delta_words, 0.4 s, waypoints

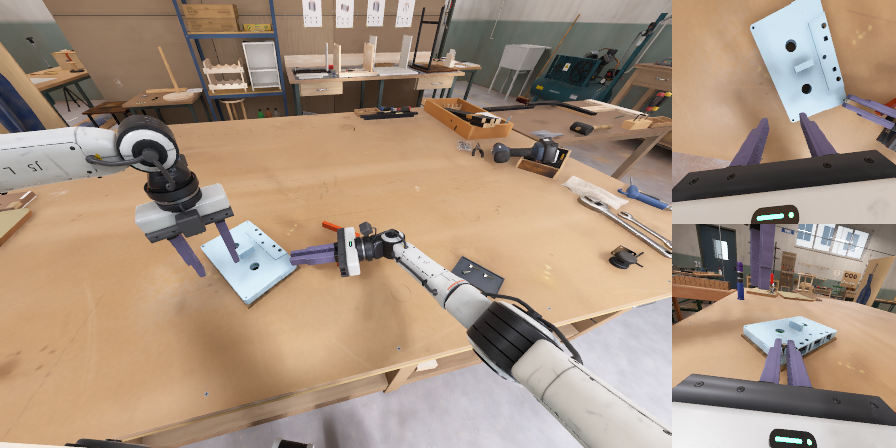R -108 475 376, -98 17 -3, -3 1 100, 11. L -251 385 293, 0 100 0, 85 0 53, 58. Base. Camera 524, 0 68 73, 100 0 0

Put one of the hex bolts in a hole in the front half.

R open 15 B500500500
